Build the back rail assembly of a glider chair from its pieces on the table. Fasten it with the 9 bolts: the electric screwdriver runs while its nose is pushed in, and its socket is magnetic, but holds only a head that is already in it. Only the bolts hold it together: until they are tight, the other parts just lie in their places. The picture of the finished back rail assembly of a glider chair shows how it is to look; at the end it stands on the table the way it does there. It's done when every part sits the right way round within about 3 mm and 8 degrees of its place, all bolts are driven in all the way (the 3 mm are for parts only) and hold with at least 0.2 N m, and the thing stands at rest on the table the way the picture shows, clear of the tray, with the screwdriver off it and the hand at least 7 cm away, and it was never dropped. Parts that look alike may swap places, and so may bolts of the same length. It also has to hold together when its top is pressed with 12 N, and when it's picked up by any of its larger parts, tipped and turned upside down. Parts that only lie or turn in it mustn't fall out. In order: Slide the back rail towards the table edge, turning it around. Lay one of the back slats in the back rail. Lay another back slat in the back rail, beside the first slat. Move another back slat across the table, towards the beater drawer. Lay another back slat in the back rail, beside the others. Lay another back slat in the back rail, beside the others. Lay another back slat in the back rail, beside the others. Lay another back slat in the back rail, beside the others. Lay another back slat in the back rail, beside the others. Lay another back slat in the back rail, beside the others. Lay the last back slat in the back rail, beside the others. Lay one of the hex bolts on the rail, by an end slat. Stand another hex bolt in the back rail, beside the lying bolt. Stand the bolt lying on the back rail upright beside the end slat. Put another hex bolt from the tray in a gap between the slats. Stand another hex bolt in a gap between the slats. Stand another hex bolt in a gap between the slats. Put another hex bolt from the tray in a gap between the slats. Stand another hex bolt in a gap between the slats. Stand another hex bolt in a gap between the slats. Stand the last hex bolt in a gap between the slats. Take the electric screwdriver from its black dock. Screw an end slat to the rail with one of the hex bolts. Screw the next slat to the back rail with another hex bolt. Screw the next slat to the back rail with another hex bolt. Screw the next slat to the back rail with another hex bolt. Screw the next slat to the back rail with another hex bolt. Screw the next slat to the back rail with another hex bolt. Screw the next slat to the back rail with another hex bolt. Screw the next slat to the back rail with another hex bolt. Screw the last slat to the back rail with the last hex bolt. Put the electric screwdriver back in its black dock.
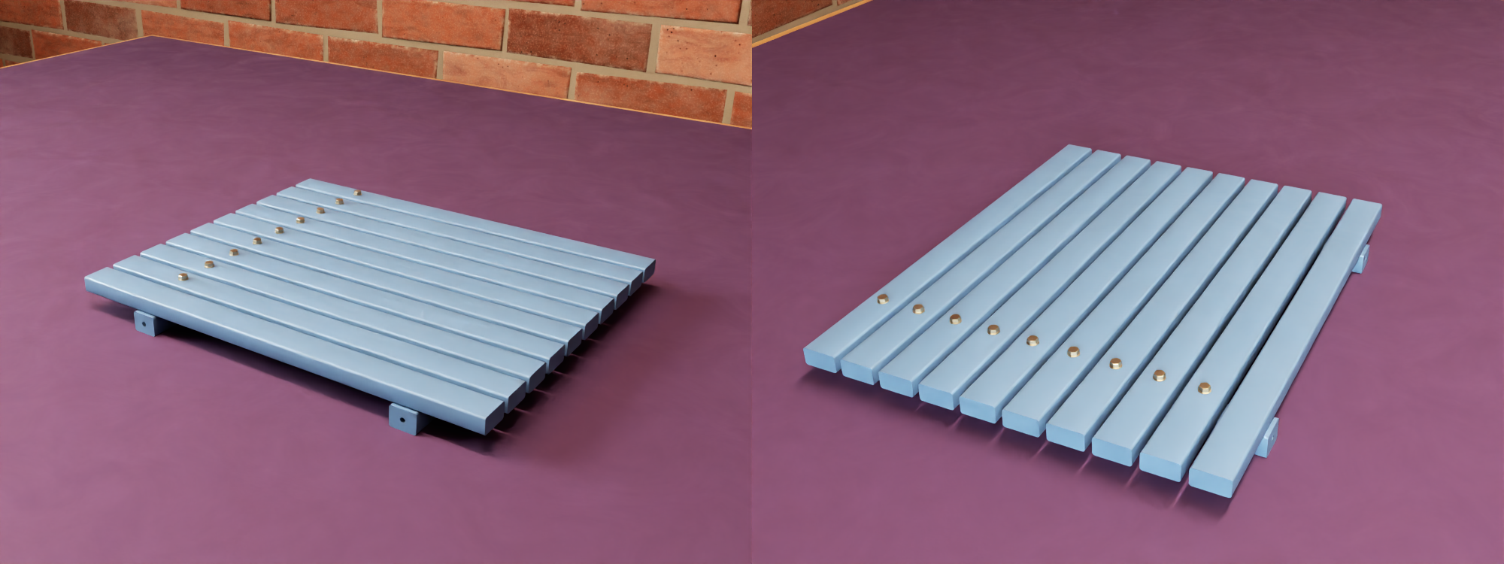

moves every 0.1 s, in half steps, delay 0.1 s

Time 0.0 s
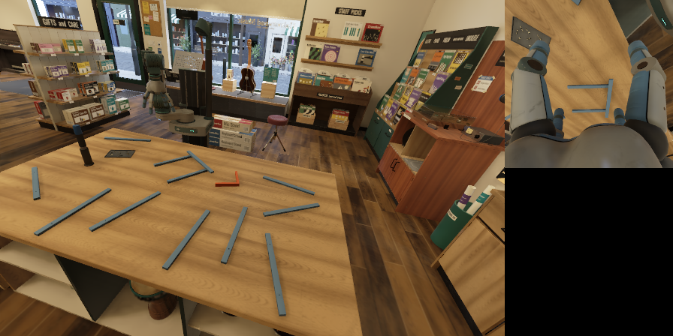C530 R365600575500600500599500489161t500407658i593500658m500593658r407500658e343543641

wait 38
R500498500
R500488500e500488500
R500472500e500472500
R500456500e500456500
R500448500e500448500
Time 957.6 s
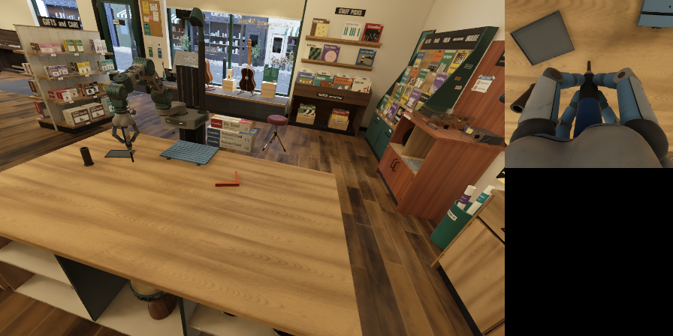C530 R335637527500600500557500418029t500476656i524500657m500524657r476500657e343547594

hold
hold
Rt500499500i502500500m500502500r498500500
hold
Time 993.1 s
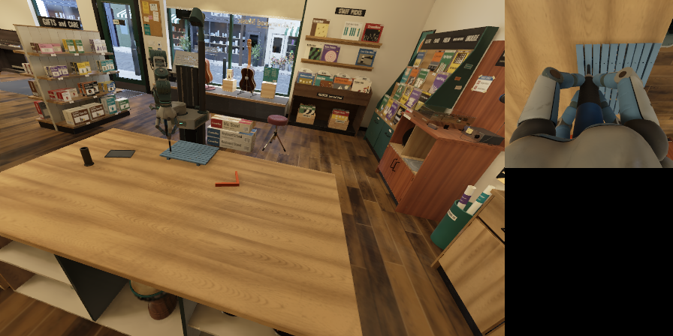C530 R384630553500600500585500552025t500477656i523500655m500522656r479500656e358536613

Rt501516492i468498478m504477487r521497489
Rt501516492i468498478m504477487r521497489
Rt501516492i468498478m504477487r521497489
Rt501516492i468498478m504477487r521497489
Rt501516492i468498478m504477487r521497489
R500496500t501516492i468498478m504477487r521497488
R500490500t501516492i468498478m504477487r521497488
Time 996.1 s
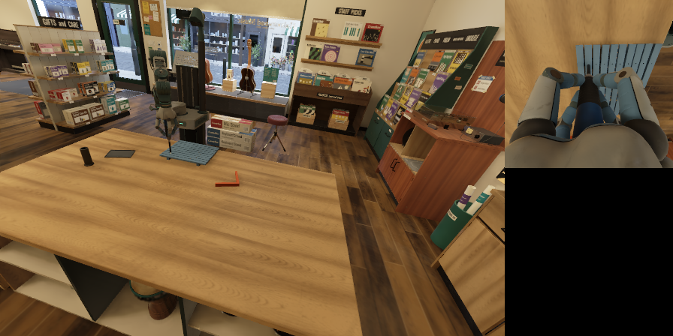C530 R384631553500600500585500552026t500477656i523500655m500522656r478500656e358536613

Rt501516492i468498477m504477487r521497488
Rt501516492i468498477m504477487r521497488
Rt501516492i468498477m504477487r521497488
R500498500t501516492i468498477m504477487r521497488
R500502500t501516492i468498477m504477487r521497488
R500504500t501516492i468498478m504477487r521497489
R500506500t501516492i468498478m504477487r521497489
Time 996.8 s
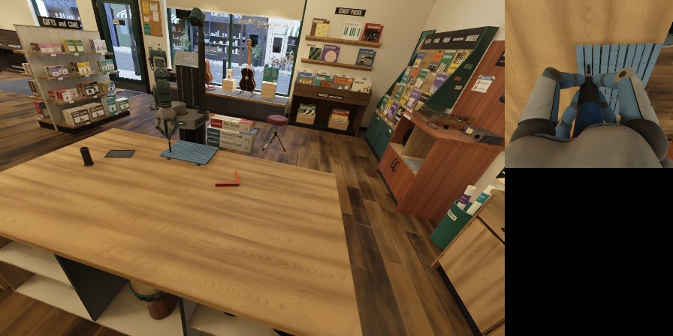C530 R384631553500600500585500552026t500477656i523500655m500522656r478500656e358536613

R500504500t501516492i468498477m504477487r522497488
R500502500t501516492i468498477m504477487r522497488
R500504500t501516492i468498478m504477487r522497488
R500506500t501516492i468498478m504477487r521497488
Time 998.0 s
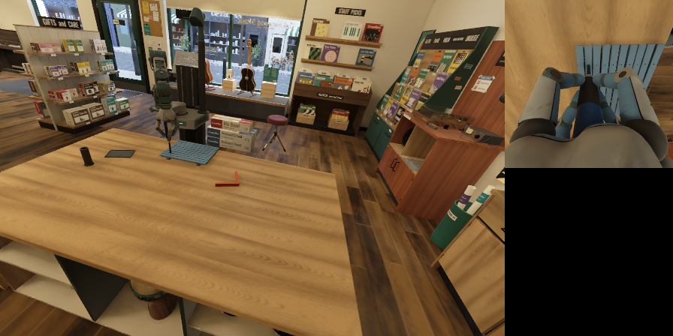C530 R384633552500600500585500552025t500477656i523500655m500522656r479500656e359536612

Rt501516492i468498478m504477487r521497488
R500506500t501516492i468498478m504477487r521497488
R500508500t501516492i468498478m504477487r521497488
Rt501516492i468498478m504477487r521497488
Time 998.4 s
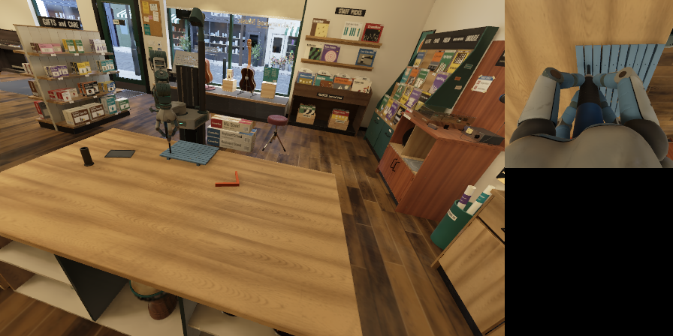C530 R384633552500600500585500552025t500477656i523500655m500522656r479500656e359537612

Rt501516492i468498478m504477487r521497488
Rt501516492i468497478m504477487r521497488
R500508500t501516492i468497478m504477487r521497488
Rt501516492i468497478m504477487r521497488
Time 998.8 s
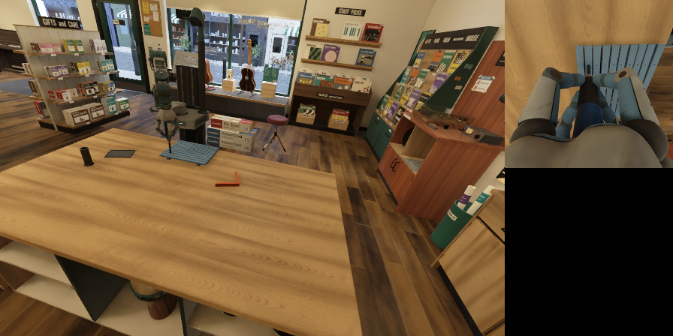C530 R384633552500600500585500552025t500477656i523500655m500522656r479500656e359537612

Rt501516492i468497478m504477487r521497488
Rt501516492i468497478m504477487r521497489
Rt501516492i468497478m504477487r521497489
R500508500t501516492i468497478m504477487r521497488
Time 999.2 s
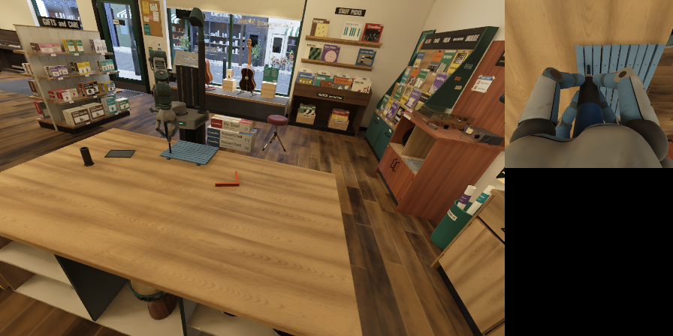C530 R384633552500600500585500552025t500477656i523500655m500522656r479500656e359537612

Rt501516492i468497478m504477487r521497488
Rt501516492i468497478m504477487r521497488
Rt501516492i468497478m504477487r521497489
Rt501516492i468497478m504477487r521497489
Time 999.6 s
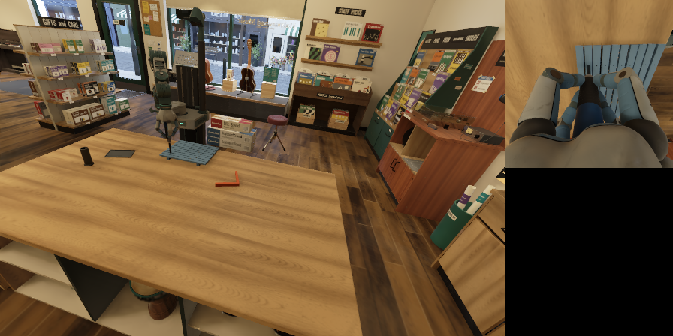C530 R384634552500600500585500552025t500477656i523500655m500522656r479500656e359537612

Rt501516492i468497478m504477487r521497488
Rt501516492i468497478m504477487r521497488
Rt501516492i468497478m504477487r521497488
Rt501516492i468497479m504477487r521497489
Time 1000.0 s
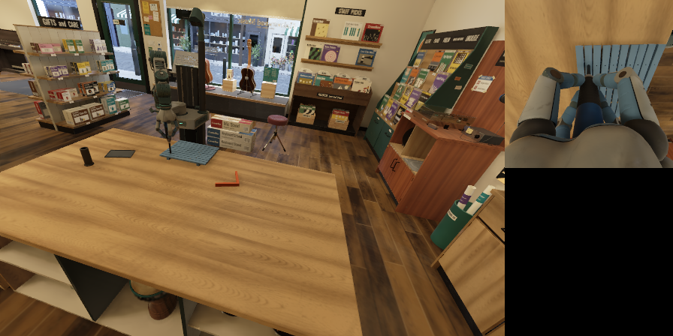C530 R384634552500600500585500552025t500477656i523500655m500522656r479500656e359537612

Rt501516492i468497479m504477487r521497489
Rt501516492i468497478m504477487r521497488
Rt501516492i468497478m504477487r521497488
Rt501516492i468497479m504477487r521497489
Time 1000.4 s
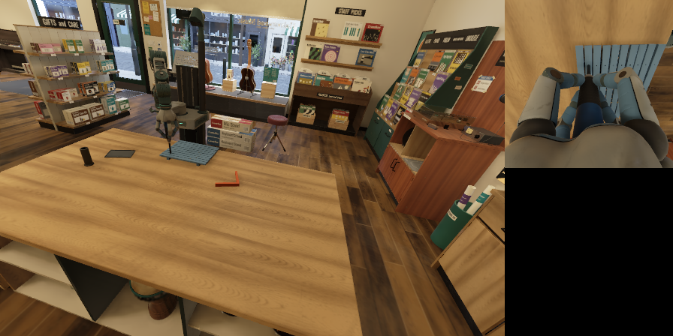C530 R384634552500600500585500552025t500477656i523500655m500522656r479500656e359537612

Rt501516492i468497479m504477487r521497489
Rt501516492i468497479m504477487r521497489
R500508500t501516492i468497478m504477487r521497488
Rt501516492i468497478m504477487r522497488
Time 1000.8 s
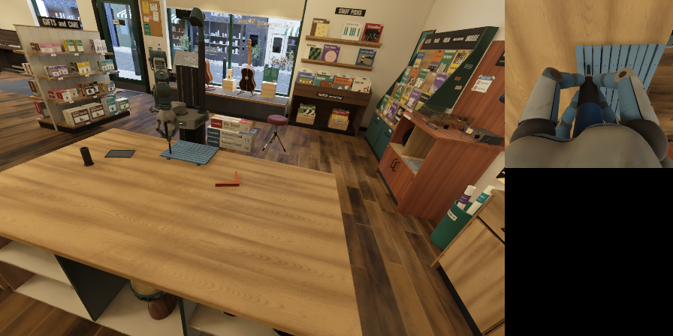C530 R384634552500600500585500552025t500477656i523500655m500522656r479500656e359537612

Rt501516492i469497479m504477487r521497489
Rt501516492i469497479m504477487r521497489
R502508500t501516492i468497479m504477487r521497489
Rt501516492i468497478m504477487r522497489
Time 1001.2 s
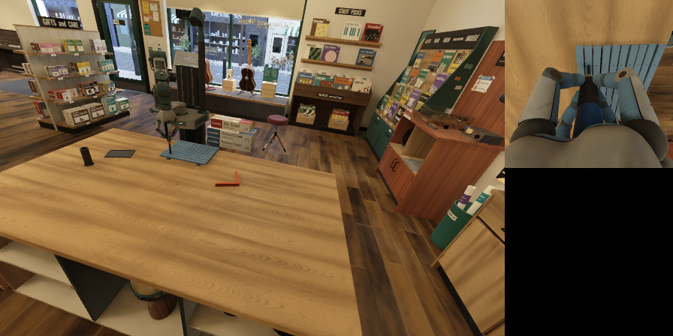C530 R384634552500600500585500552025t500477656i523500655m500522656r479500656e359537612

Rt501516492i468497479m504477487r521497489
R500508500t501516492i469497478m504477487r522497488
Rt501516492i469497478m504477487r522497488
Rt501516492i469497478m504477487r522497488
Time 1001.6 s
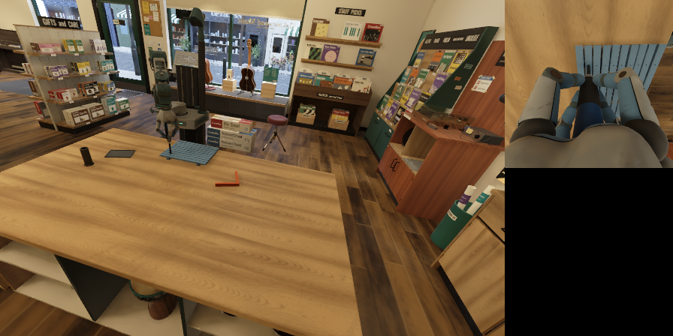C530 R384634552500600500585500552025t500477656i523500655m500522656r478500656e359537611

Rt501516492i469497479m504477487r522497489
R500508500t501516492i469497479m504477487r522497489
Rt501516492i468497479m504477487r522497489
Rt501516492i469497479m504477487r522497488
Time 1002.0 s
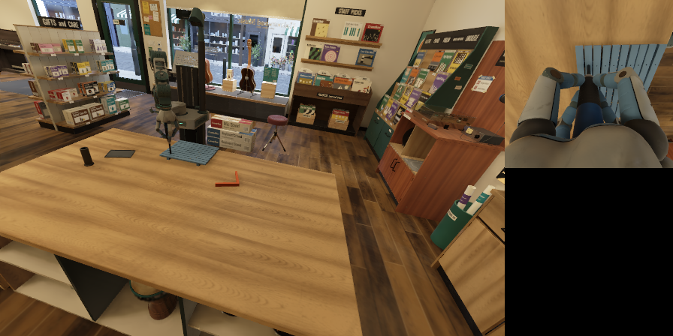C530 R384634552500600500585500552025t500477656i523500655m500522656r479500656e359537611

R500508500t501516492i469497479m504477487r522497488
Rt501516492i469497479m504477487r522497488
Rt501516492i469497479m504477487r522497488
R500508500t501516492i469497479m504477487r522497488
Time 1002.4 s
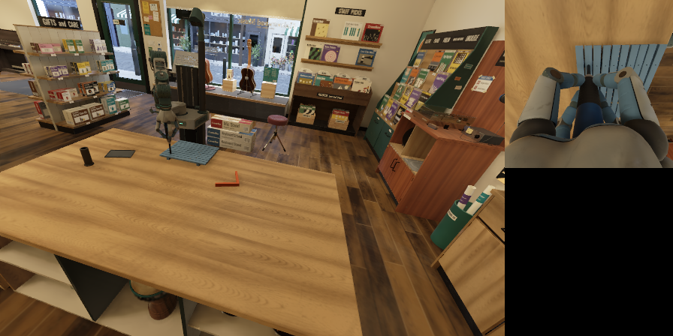C530 R384635552500600500585500552025t500477656i523500655m500522656r479500656e359537611

Rt501516492i469497479m504477487r522497488
R500508500t501516492i469497479m504477487r522497488
Rt501516492i469497479m504477487r522497488
R500508500t501516492i469497479m503477487r522497488
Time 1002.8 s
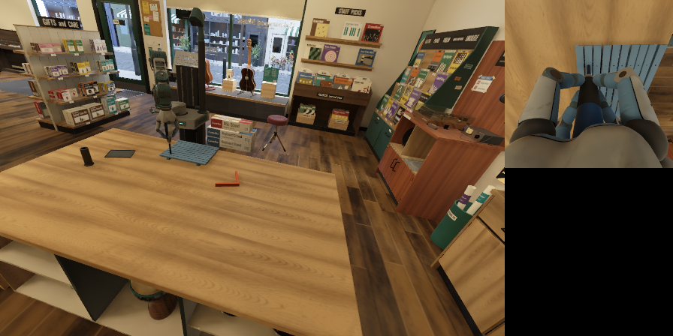C530 R384635552500600500585500553026t500477656i523500655m500522656r478500656e359537611

Rt501516492i469497479m503477487r522497488
R500510500t501516492i469497479m503477487r522497488
Rt501516492i469497479m503477487r522497488
R500508500t501516492i469497479m503477487r522497488
Rt501516492i469497479m503477487r522497488
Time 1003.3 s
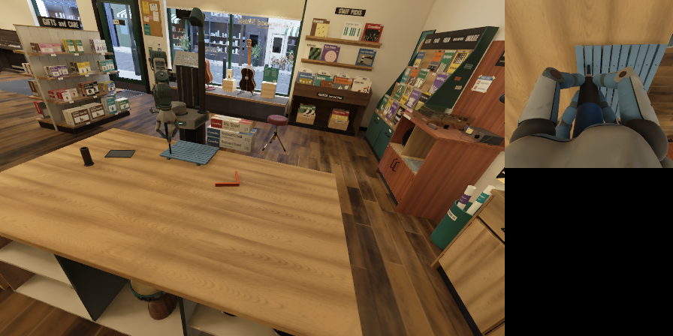C530 R384635552500600500585500552025t500477656i523500655m500522656r478500656e359537611

Ri469497479m503477487r522497488
Ri469497479m503477487r522497488
Ri469497479m503477487r522497488
Ri469497479m503477487r522497488
Ri469497479m503477487r522497488
Ri469497479m503477487r522497488
Ri469497479m503477487r522497488
Ri469497479m503477487r522497488
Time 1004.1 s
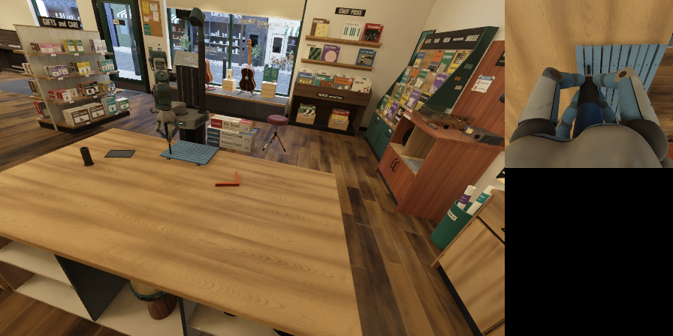C530 R384635552500600500585500552025t500477656i523500655m500522656r478500656e359537611

Ri469497479m503477487r522497488
Ri469497479m503477487r522497488
Ri469497479m503477487r522497488
Ri469497479m503477487r522497488
Ri469497479m503477487r522497488
Ri469497479m503477487r522497488
Ri469497479m503477487r522497488
R500506500i469497479m503477487r522497488
R500502500i469497479m503477487r522497488
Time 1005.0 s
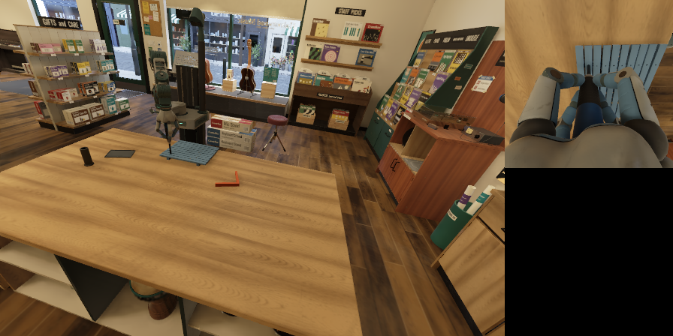C530 R384635552500600500585500552025t500477656i523500655m500522656r478500656e359537611

R500496502i469497479m503477487r522497488
R500494502i469497479m503477487r522497488
R500494500i468497479m503477487r522497488
R500492500i468497478m503477487r522497488
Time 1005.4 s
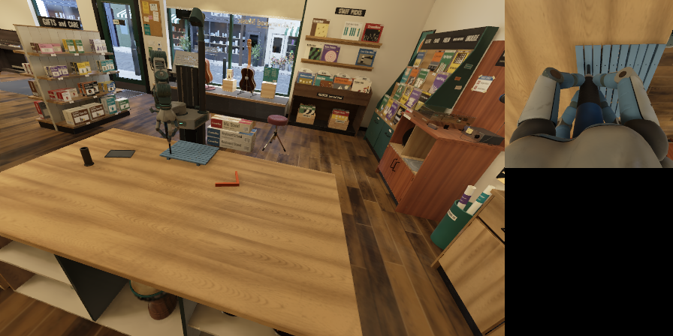C530 R384634553500600500585500552026t500477656i523500655m500522656r478500656e359537612

R500488500i468497478m503477487r522497488
R500486500i468497478m503477487r522496487
R498490500i468497479m503477487r522496488
Ri468497479m503477487r522496488
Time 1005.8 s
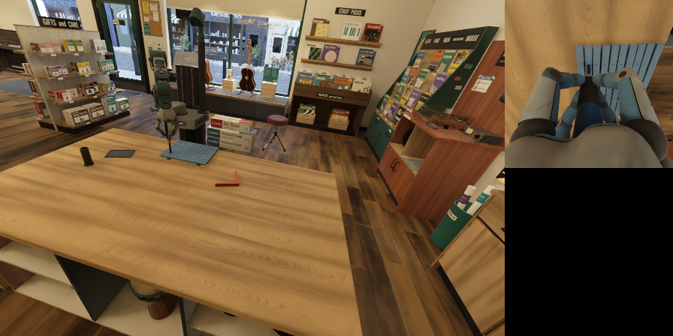C530 R384632552500600500585500552026t500477656i523500655m500522656r478500656e359536613

Ri468497479m503477487r522496488
Ri468497479m503477487r522496488
Ri468497479m503477487r523496488
Ri468497479m503477487r523496488
Ri468497479m503477487r523496488
Ri468497478m503477487r523496487
Ri468497478m503477487r523496487
Ri468497478m503477487r523496487
Ri468497478m503477487r523496487
Ri468497478m503477487r523496487
Ri468497479m503477487r523496487
Ri468497479m503477487r523496487
Ri468497478m503477487r523496487
Ri468497478m503477487r523496487
Ri468497479m503477487r523496487
Ri468497479m503477487r523496487
Ri468497479m503477487r523496487
Ri468497479m503477487r523496487
Ri468497479m503477487r523496487
Ri468497479m503477487r523496487
Ri468497479m503477487r523496487
Ri468497479m503477487r523496487
Ri468497479m503477487r523496487
Ri468497479m503477487r523496487
Ri469497479m503477487r523496487
Ri469497479m503477487r523496487
Ri469497479m503477487r523496487
Ri469497479m503477487r523496487
Ri469497479m503477487r523496487
Ri469497479m503477487r523496487
Ri469497479m503477487r523496487
Ri469497479m503477487r523496487
Ri469497479m503477487r523496487
Ri469497479m503477487r523496487
Ri469497479m503477487r523496487
Ri469497479m503477487r523496487
Ri469497479m503477487r523496487
Ri469497479m503477487r523496487
Ri469497479m503477487r523496487
Ri469497479m503477487r523496487
Ri469497479m503477487r523496487
Ri469497480m503477487r523496487
Ri469497480m503477487r523496487
Ri469497480m503477487r523496487
Ri469497480m502477487r523496487
Ri469497480m502477487r523496487
R504498499i469497480m502477487r523496487
R517498496i469497480m502477487r523496487
